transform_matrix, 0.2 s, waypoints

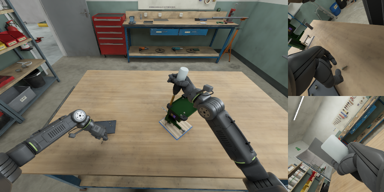R 559 -116 379, 34 94 11, 94 -34 2, 0, tips 15 42 99, 17 45 104, 4 36 100, -11 40 102, -24 63 92. L 439 249 23, 1 0 -100, 22 98 0, 6, tips 15 -26 91, 15 -53 92, 6 -36 62, -8 -34 55, -18 -33 50. Base. Camera 136 1 670, 72 0 -69, 0 -100 0
right matrix: -0.051 0.940 0.338 0.559 -0.095 -0.341 0.935 -0.116 0.994 0.015 0.106 0.379; gripper: 0.000; thumb: 0.015 0.042 0.099; index: 0.017 0.045 0.104; middle: 0.004 0.036 0.100; ring: -0.011 0.040 0.102; little: -0.024 0.063 0.092
left matrix: -0.976 0.216 0.006 0.439 0.216 0.976 0.003 0.249 -0.005 0.004 -1.000 0.023; gripper: 0.006; thumb: 0.015 -0.026 0.091; index: 0.015 -0.053 0.092; middle: 0.006 -0.036 0.062; ring: -0.008 -0.034 0.055; little: -0.018 -0.033 0.050
base: 0.000 0.000 0.000

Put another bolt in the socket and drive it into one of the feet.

right matrix: -0.049 0.940 0.338 0.558 -0.084 -0.341 0.936 -0.114 0.995 0.017 0.096 0.376; thumb: 0.023 0.067 0.081; index: 0.016 0.019 0.088; middle: 0.004 0.035 0.099; ring: -0.010 0.039 0.103; little: -0.025 0.063 0.092
left matrix: -0.976 0.216 0.006 0.438 0.216 0.976 0.003 0.249 -0.005 0.004 -1.000 0.022; gripper: 0.007; thumb: 0.015 -0.027 0.090; index: 0.016 -0.053 0.092; middle: 0.006 -0.037 0.061
base: 0.000 0.001 0.000
